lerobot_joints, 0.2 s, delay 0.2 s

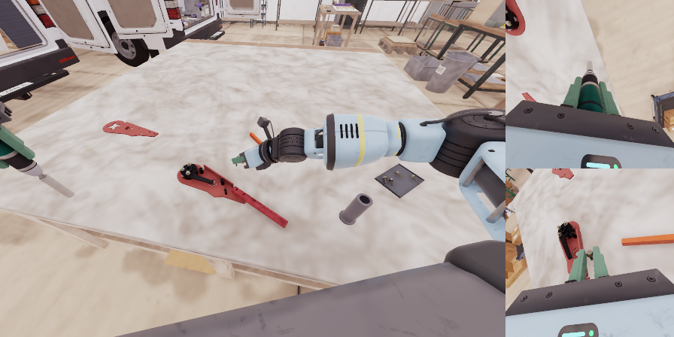R joints 118 36 -106 101 57 -24 -126, 601 -33 90, 47 64 -60, 61 -73 -30, 13. L joints 133 61 -86 85 95 -105 57, 537 431 247, -1 0 -100, -53 85 0, 30. Torso joints 358. Base. Head -10 49. Camera 208 -13 496, 64 -11 -76, -17 -98 0
{"right_j1.pos": 117.5, "right_j2.pos": 36.1, "right_j3.pos": -105.6, "right_j4.pos": 101.4, "right_j5.pos": 57.4, "right_j6.pos": -23.8, "right_j7.pos": -125.7, "right_grip.pos": 12, "left_j1.pos": 133.2, "left_j2.pos": 60.8, "left_j3.pos": -86.4, "left_j4.pos": 84.6, "left_j5.pos": 95.0, "left_j6.pos": -105.2, "left_j7.pos": 56.8, "left_grip.pos": 28, "t1.pos": 357.9, "forward.pos": 0.0, "left.pos": 0.0, "turn_left.pos": 0.0, "pan.pos": -10.1, "tilt.pos": 49.1}

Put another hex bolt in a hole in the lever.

{"right_j1.pos": 108.8, "right_j2.pos": 23.9, "right_j3.pos": -97.6, "right_j4.pos": 92.7, "right_j5.pos": 35.3, "right_j6.pos": -25.4, "right_j7.pos": -121.2, "right_grip.pos": 0, "left_j1.pos": 133.3, "left_j2.pos": 60.7, "left_j3.pos": -86.4, "left_j4.pos": 84.6, "left_j5.pos": 95.0, "left_j6.pos": -105.3, "left_j7.pos": 56.8, "left_grip.pos": 0, "t1.pos": 358.0, "forward.pos": 0.0, "left.pos": 0.0, "turn_left.pos": 0.0, "pan.pos": -10.0, "tilt.pos": 49.1}
